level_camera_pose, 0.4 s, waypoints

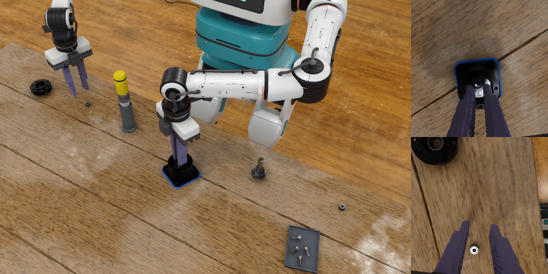R -411 904 1031, 0 100 0, 76 0 65, 32. L -66 874 716, 0 100 0, 58 -1 -81, 13. Base. Camera 945, 0 74 67, 100 0 0
R397726508500600500576500565032 L484719429500600500558499419013 B500500500

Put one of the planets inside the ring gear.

L484720429500600499559499419008
